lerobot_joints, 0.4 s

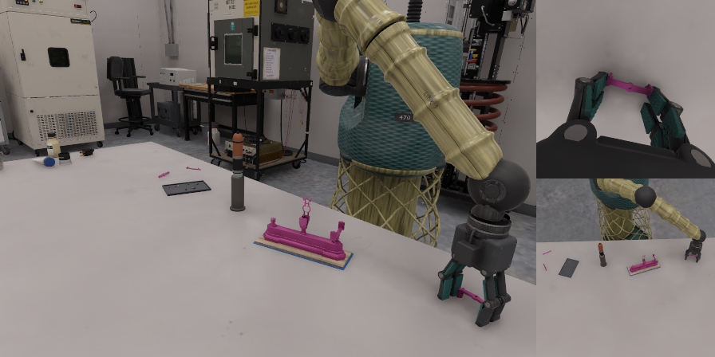R joints 113 1 38 89 -54 -45 -69, 757 86 16, 0 0 -100, 77 63 0, 66. Torso joints 602. Camera 1378 -160 429, -92 -22 -32, -24 97 3
{"j1.pos": 113.4, "j2.pos": 1.4, "j3.pos": 38.4, "j4.pos": 88.7, "j5.pos": -54.2, "j6.pos": -45.2, "j7.pos": -68.5, "grip.pos": 59, "t1.pos": 602.4}

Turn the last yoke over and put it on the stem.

{"j1.pos": 114.1, "j2.pos": 1.6, "j3.pos": 38.7, "j4.pos": 89.1, "j5.pos": -53.8, "j6.pos": -45.6, "j7.pos": -68.7, "grip.pos": 54, "t1.pos": 602.5}
